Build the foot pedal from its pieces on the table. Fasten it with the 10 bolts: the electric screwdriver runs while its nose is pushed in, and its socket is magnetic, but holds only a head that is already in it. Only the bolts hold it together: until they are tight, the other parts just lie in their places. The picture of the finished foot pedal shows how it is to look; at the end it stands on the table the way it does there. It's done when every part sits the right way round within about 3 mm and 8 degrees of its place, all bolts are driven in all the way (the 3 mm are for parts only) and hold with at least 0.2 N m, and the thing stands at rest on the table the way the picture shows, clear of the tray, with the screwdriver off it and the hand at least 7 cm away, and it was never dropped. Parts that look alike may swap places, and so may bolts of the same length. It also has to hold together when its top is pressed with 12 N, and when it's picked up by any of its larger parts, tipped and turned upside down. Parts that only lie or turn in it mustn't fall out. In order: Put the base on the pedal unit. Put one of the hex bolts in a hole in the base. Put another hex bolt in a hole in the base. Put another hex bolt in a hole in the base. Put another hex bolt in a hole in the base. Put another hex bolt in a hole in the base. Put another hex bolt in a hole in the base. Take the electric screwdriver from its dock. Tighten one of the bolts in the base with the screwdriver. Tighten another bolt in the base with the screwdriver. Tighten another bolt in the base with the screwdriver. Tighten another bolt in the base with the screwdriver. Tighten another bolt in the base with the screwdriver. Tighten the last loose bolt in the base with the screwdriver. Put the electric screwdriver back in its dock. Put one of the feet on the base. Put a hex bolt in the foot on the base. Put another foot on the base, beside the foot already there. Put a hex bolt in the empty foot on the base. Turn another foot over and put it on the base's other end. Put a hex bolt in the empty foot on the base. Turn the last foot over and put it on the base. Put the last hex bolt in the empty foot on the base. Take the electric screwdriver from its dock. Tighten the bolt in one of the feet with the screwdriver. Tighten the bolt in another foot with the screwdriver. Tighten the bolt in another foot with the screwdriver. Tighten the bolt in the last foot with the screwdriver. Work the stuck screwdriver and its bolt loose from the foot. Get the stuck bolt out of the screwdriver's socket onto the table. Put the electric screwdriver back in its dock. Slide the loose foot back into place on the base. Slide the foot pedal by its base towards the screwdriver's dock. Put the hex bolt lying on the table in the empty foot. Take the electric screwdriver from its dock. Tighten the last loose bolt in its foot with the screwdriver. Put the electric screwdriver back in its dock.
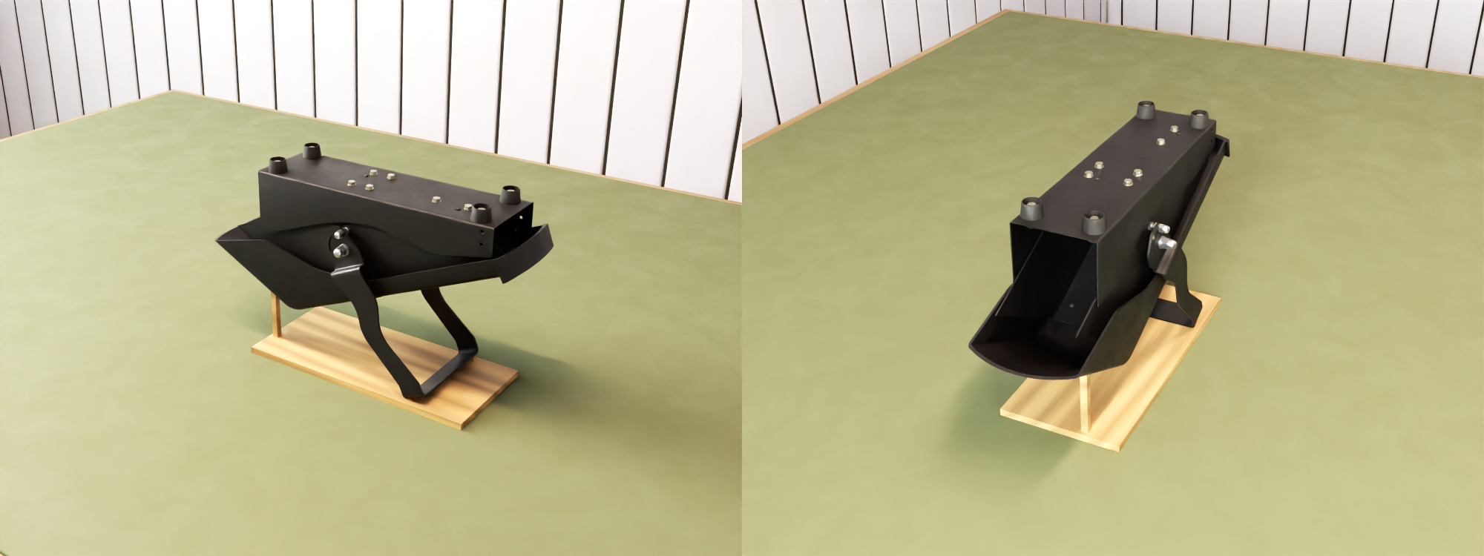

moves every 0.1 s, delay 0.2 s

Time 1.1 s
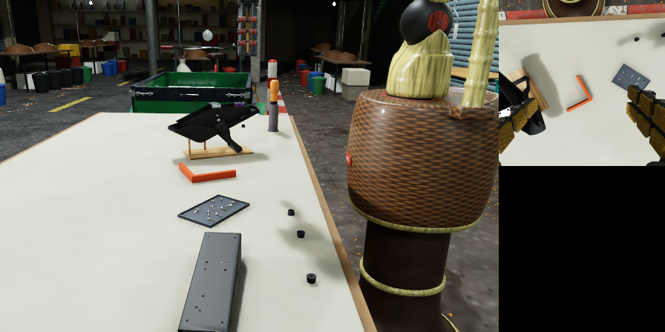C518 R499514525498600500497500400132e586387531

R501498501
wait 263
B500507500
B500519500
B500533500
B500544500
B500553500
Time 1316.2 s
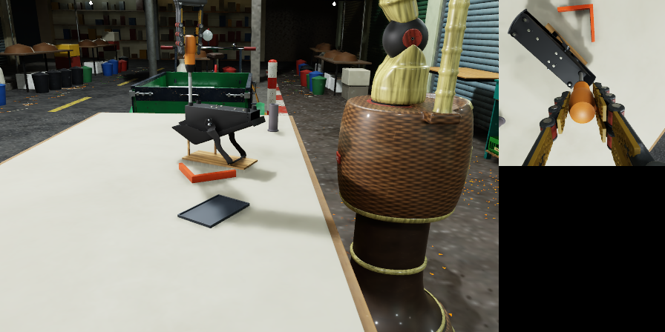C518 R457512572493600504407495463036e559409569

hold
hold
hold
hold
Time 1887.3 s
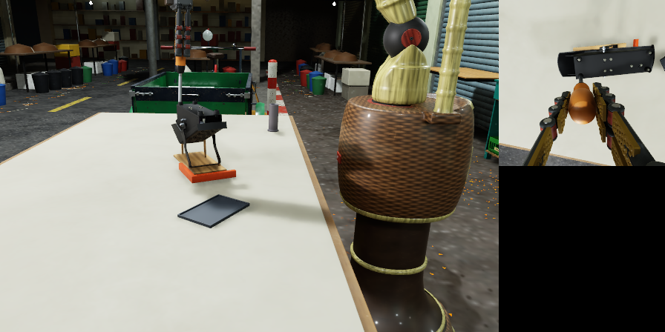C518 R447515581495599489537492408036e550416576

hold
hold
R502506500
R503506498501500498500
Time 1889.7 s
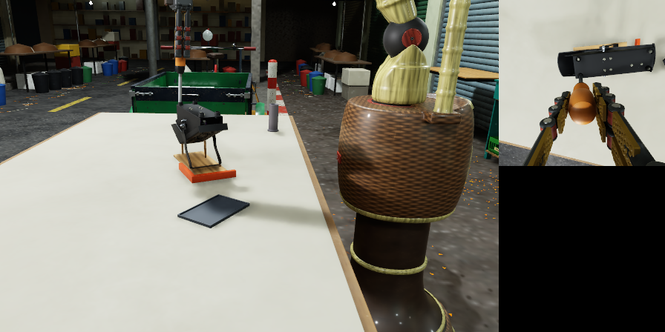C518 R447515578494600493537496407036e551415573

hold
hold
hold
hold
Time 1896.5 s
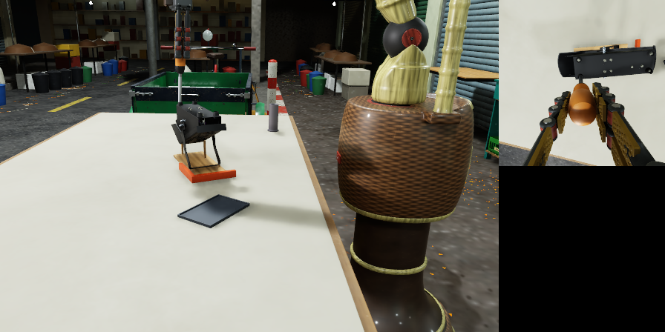C518 R447515578495600494537497407036e551415573

R503503499
hold
hold
hold
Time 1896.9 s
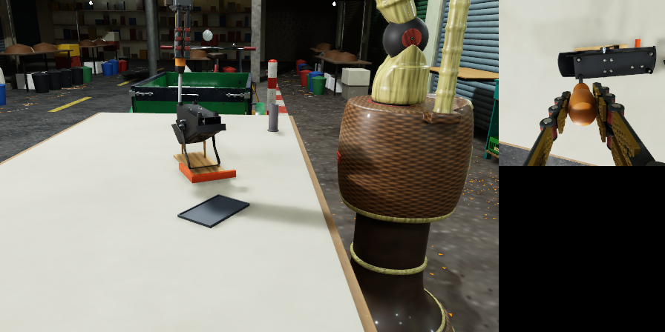C518 R447515578495600494537496407036e551415573

hold
hold
hold
hold
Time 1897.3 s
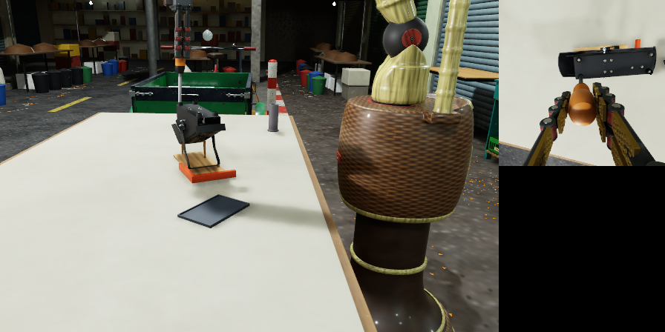C518 R447515578495600494537497407036e550415572

hold
hold
R502502499
R502501500501500496500
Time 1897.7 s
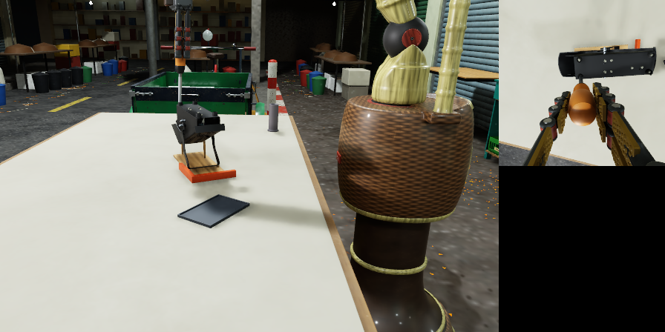C518 R447515578495600494537497407036e551415573

R502501500
R502500500
R502499500
R502499500
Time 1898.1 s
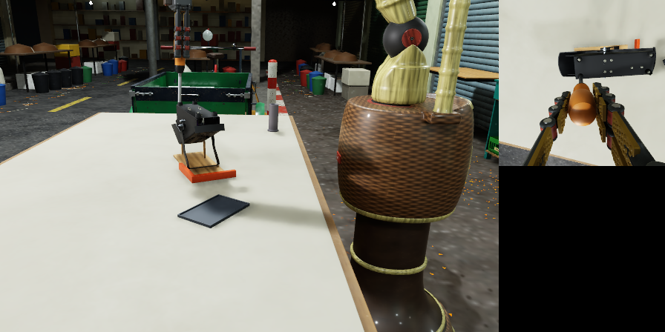C518 R447515578495600494537496407036e550415573

R502500500501500497500
hold
hold
hold
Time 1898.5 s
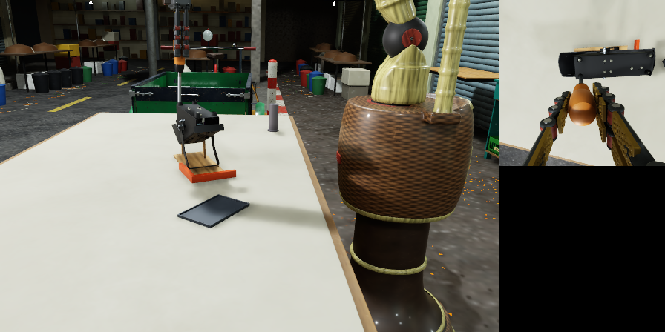C518 R446514578496600494537496407036e550415573

R502501500
hold
hold
hold
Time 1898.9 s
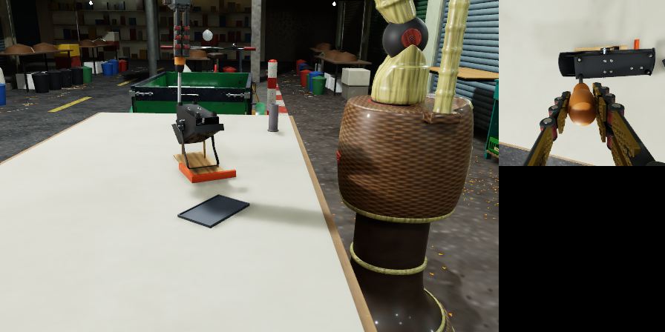C518 R446514578496600494537496407036e550415573

hold
hold
hold
hold
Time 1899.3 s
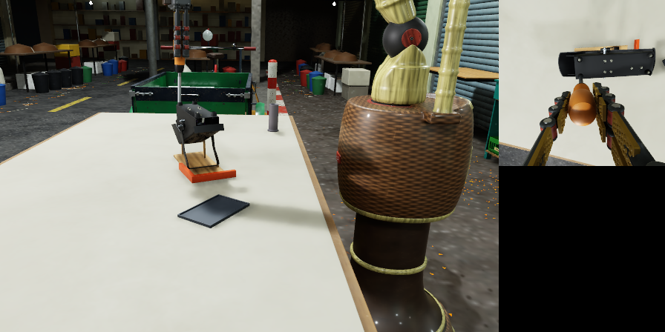C518 R446514578496600494537496407036e550415573

hold
hold
hold
hold
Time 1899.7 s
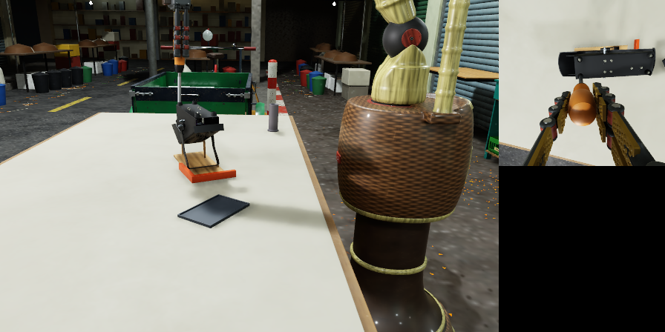C518 R446514578496600494537496407036e550415573

hold
hold
hold
hold
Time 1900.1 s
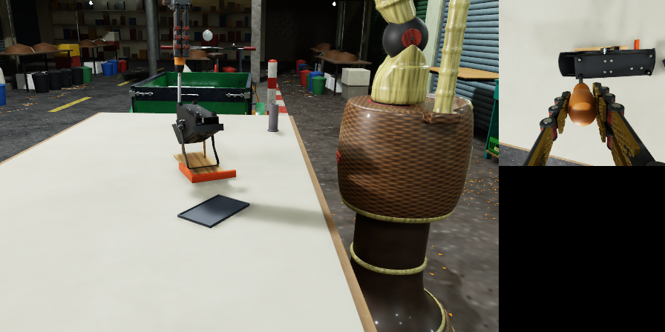C518 R446515578496600494537496407036e550415573

hold
hold
hold
hold
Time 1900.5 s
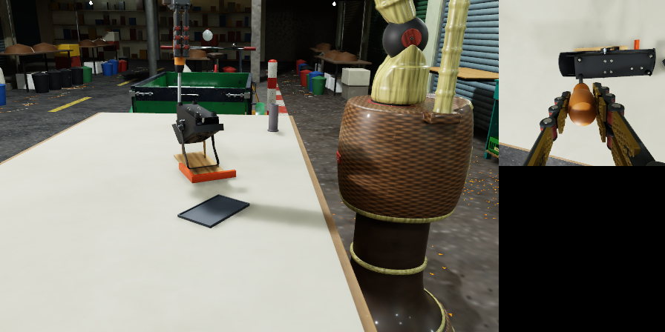C518 R446515578496600494537496407036e550416573

R502500501
hold
R502499501
R502498501
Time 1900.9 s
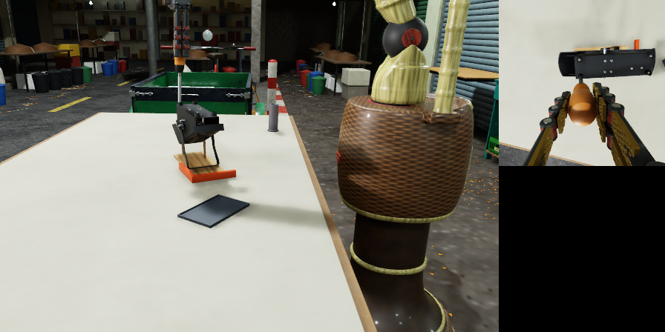C518 R446514578496600494537496407036e550415573

R502498501
hold
hold
hold
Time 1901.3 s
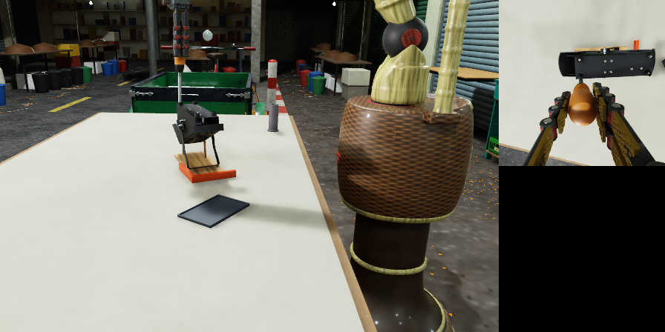C518 R446514578497600494537496407036e549416573

hold
hold
hold
hold
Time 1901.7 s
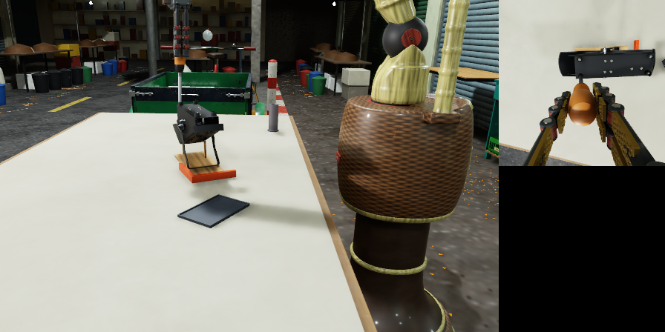C518 R446514578496600494537496407036e550415573

R502498501
hold
hold
hold
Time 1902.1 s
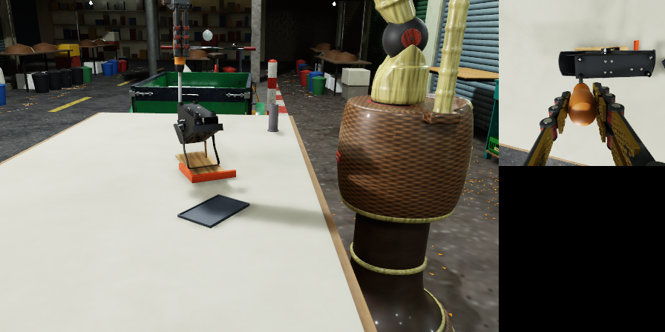C518 R446514578497600494537496407036e549416573

hold
hold
hold
R502498501
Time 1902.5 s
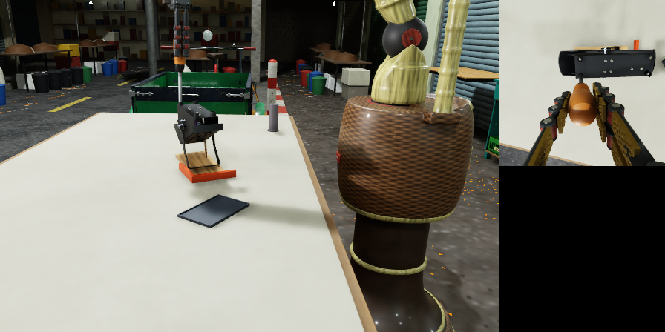C518 R446514578497600494537496407036e550415573

hold
R501498501501500498500
hold
hold
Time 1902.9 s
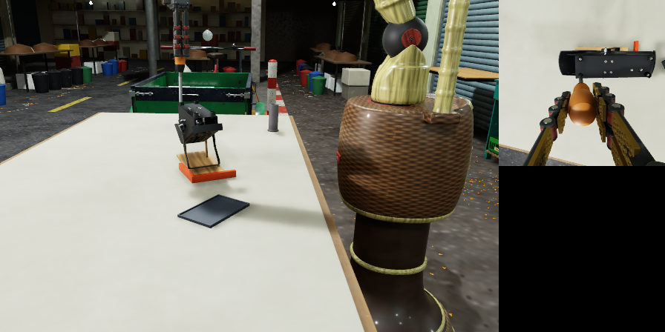C518 R446514578497600494537496407036e549416573

hold
hold
hold
hold
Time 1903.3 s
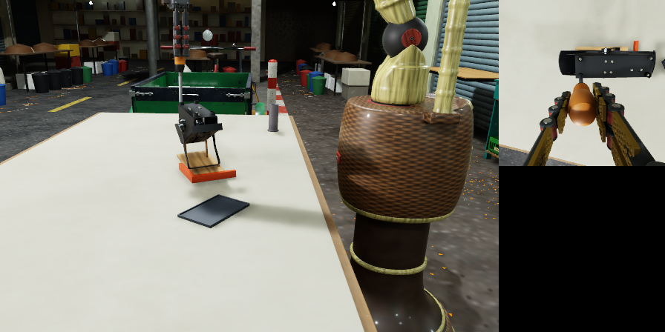C518 R446514578497600494537496407036e549416573

hold
R502497501
hold
R502496501
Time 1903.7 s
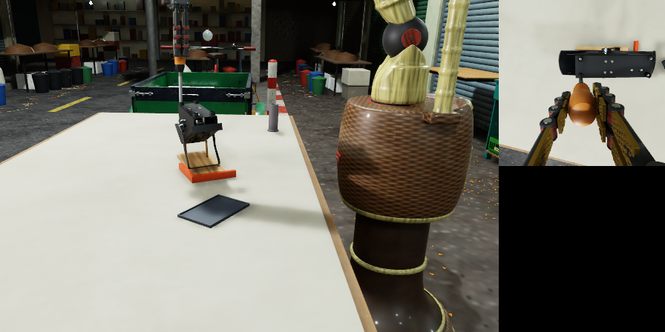C518 R446514578497600494537496407036e549416573

hold
hold
hold
hold
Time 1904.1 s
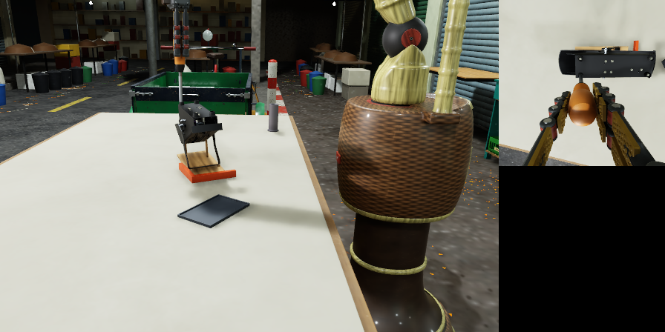C518 R446514578497600494537496407036e549416573

hold
hold
hold
hold
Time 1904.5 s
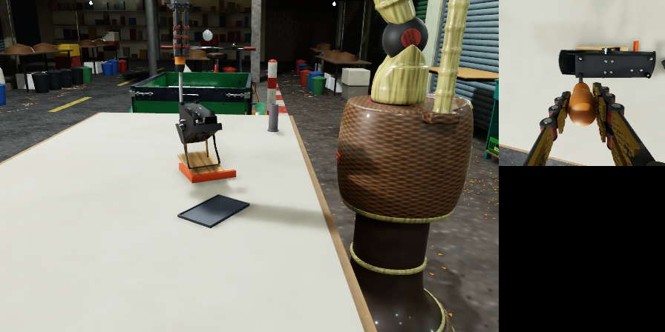C518 R446514578498600494537496407036e549416573

R501496501
hold
hold
hold
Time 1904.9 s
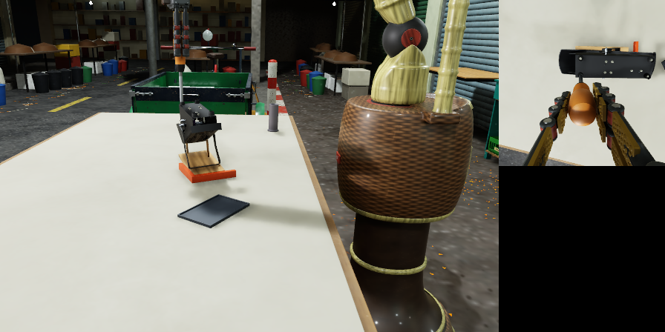C518 R446514578498600495537496407036e549416573

R501496500501499499500
hold
R502496501
hold
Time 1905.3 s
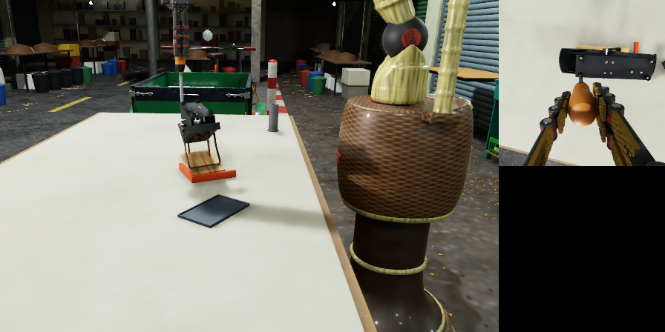C518 R446514578499600495537496407036e549416572

hold
hold
hold
hold
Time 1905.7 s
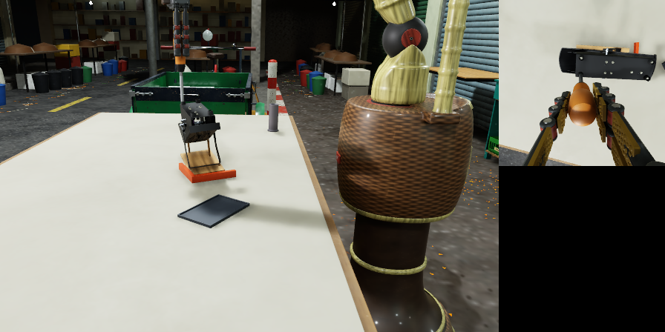C518 R446514578499600496537496407036e549416572

hold
hold
hold
hold
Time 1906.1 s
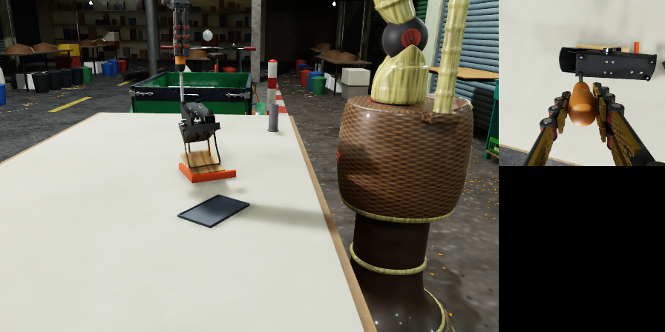C518 R446514578498600496537496407036e549416572

hold
hold
hold
hold
